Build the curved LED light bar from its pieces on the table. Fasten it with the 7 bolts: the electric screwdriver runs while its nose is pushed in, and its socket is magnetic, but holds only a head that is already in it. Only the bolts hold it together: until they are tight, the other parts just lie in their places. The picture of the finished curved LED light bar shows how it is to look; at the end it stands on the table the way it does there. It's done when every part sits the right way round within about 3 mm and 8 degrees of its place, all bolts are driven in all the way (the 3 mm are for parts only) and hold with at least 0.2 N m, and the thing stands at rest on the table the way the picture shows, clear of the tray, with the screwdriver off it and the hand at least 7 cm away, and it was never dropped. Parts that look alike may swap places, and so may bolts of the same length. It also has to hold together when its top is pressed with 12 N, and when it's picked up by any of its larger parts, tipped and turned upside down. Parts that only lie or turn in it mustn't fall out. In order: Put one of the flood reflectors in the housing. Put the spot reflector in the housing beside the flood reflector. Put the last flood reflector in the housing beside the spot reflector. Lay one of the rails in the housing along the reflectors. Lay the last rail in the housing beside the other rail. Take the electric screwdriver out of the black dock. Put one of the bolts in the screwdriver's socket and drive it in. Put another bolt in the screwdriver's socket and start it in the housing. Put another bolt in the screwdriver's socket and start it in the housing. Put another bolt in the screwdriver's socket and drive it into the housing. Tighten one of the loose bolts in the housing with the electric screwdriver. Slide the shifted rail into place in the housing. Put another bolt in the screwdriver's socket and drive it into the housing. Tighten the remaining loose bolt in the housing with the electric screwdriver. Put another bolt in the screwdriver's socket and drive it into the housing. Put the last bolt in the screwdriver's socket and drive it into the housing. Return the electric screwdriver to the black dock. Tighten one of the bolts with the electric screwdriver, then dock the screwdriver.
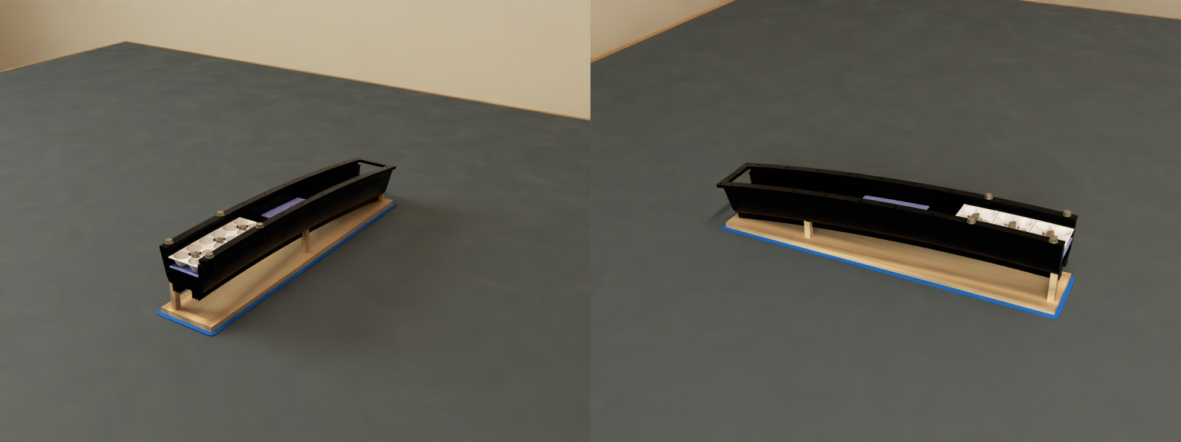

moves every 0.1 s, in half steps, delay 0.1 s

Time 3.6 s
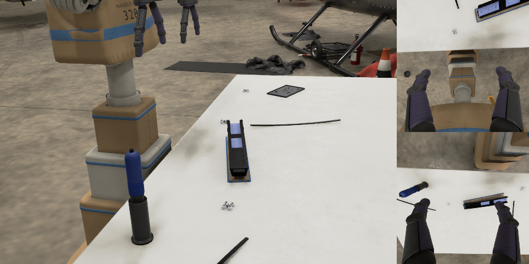C521 R468539520500600500530500595126t500426646i500574647e413458524 L490551618500600501470501405126t500575646i500426647e500472671

R498496504 L498498504
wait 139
R498506504 L498506504
R498520504e503516508 L498520504e502530496
R499534502e503528512 L498534504e504548495
R497536501e502536514 L498538504e502552496
R498526504 L499528502
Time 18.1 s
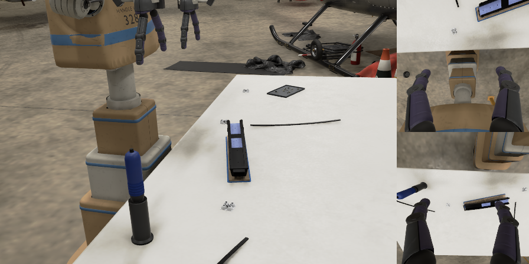C521 R468545520499600500530500595126t500426646i500574647e413460525 L490556619500600501470500405126t500575646i500426647e501477671

R498512504e502512505 Le502522496
L497502503
R497498503
hold
hold
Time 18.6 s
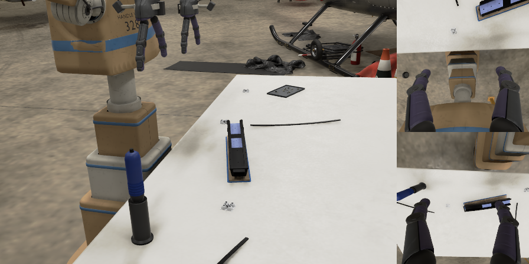C521 R468547520500600500530500595126t500426646i500574647e413464526 L490559618500600501470500405126t500575646i500426647e501483671

hold
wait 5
R497494501501502498500
R495492498500502496500
R493488492501504492500
R490486489502506490500
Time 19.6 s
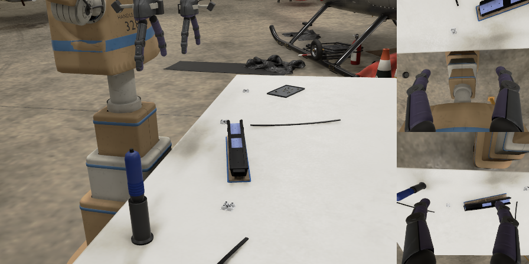C521 R468547520502600500531499595126t500426646i500574647e411464526 L490559618500600501470501405126t500575646i500426647e501483670

R488484483504508486500
R486482483505508485500
R484482482506508481500
R485484484509510480500
R486488487511508476500
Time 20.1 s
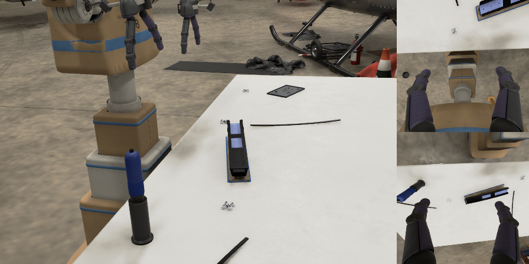C521 R465543514518598506538488592126t500426646i500574647e396470521 L490559618500600501470500405126t500575646i500426647e501483671

R490490489512506475500e440546477
R494494495514504474500
R501496503515502472500
R510498511515498472500
R520498520515494472500e476582470
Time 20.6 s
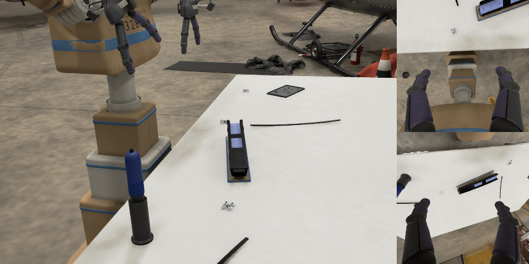C521 R465541513539590516536469588126t500426646i500574647e384483515 L490559618500600501470500405126t500575646i500426647e502482671

R531498529518488471500e492592465
R539502540517484473500e509594465
R544514553519480478500e531592466
R550532569524474487500e552588467
R556544585524470496500e575576470
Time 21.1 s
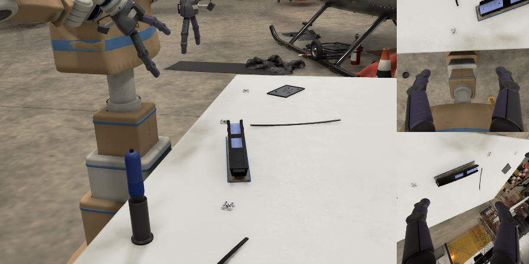C521 R475543523555575537514448584126t500426646i500574647e383506507 L490559618500600501470500405126t500575646i500426647e502482671

R555544597523468504500e592564476
R553534605520470509500e602540483
R546528602515474516500e604518492
R536524595509480524500e603500501
R530522588501482527500e604480508
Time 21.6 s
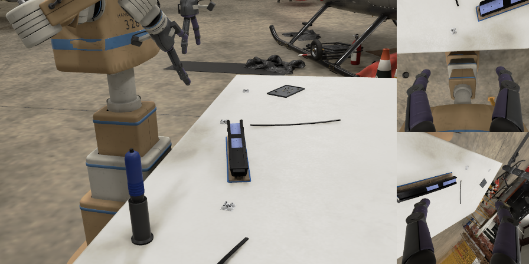C521 R488553548537569562498434575126t500426646i500574647e406519502 L490559618500600501470501405126t500575646i500426647e502482671

R522520573492486527500e598464516
R515516559483488527500e593446522 Le499496497
R508518541477492527500e579438529
R505516522470496524500e570432534
R505506504467500520500e557424539
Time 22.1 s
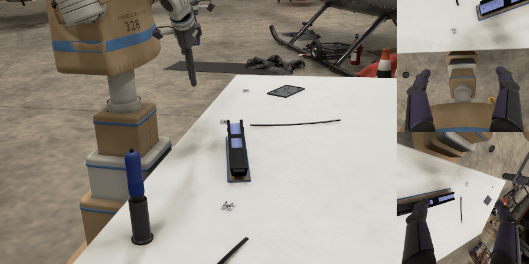C521 R493560563509584553506446584126t500426646i500574647e434505508 L490559619500600501470501405126t500575646i500426647e501482671

R503504488463504518500e546422543
R502502472462508516500e537426545
R503492464462510511500e527428543
R501488459464512508500e520434544
R502484457467514505500e512442541
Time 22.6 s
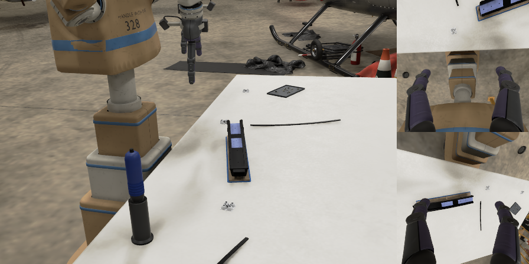C521 R494561556500596527517474595126t500426646i500574647e441490516 L490559618500600501470501405126t500575646i500426647e501482670

R502478457470514504500e507450538
R500476461472514503500e506456536
R497480468478512501500
R498482475483508499500e501474522
R498486484489506500500
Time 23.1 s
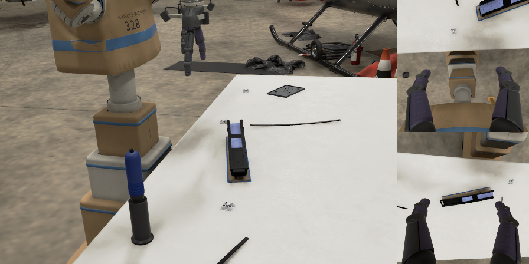C521 R494557544500600503529497596126t500426646i500574647e442476526 L490559618500600501470501405126t500575646i500426647e501482670

R499490493493504501500
hold
hold
hold
hold
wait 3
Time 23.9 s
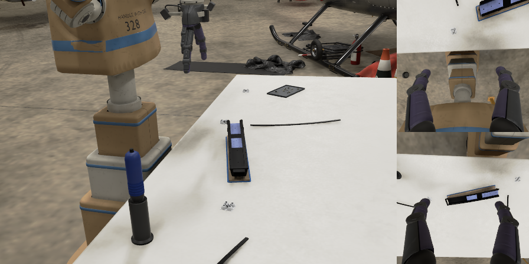C521 R494556543499600500531500595126t500426646i500574647e442475527 L490559618500600501470501405126t500575646i500426647e501482670

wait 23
Rt500502500i500498500
R499502508500498500500t500503501i500495502 L504498511
R500510515500494500500t500510503i500485504 L510500522e506488520
R504526530500488500500t500518504i500472505 L521504540e512478541
R507542547501480498500t500526504i500460503 L535506562e518472561
R511554558501476498500t500522502i500467500 L544506577e519472574
R510562564500474500500t500520498i500471495 L547506585e520478582
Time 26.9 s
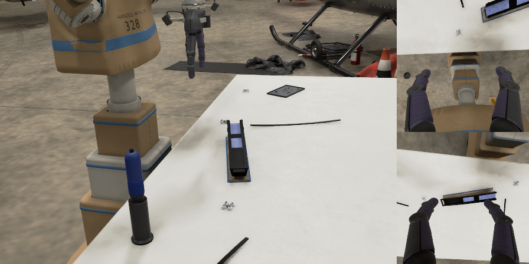C521 R495563550500600500520500598072t500450651i500539652e448478528 L495560628500600500470500405126t500575646i500426647e505477683

R510564566500474500500t500512496i500486494 L548508588
R511564569501472498500t500521491i500480488 L551510587
R511562567501472498500t500515493i500489492 L552510585
R513560563501472498500t500516493i500487492 L551508582
R513556559501474498500t500486500i500520494e545530540 L551506582
